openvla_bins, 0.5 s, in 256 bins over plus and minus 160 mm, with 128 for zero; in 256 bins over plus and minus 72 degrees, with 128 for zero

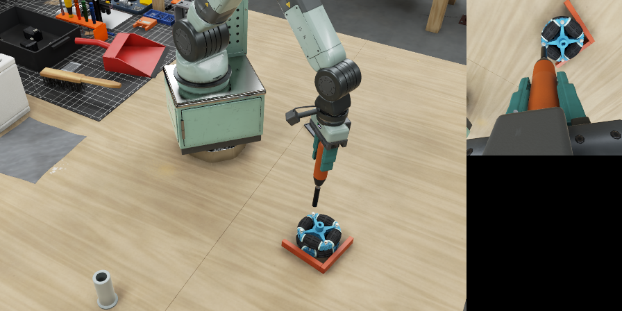R 210 10 1247, -3 75 66, 31 64 -71, 33. Camera 1082, 0 -75 -66

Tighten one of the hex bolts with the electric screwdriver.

128 140 141 128 127 129 63
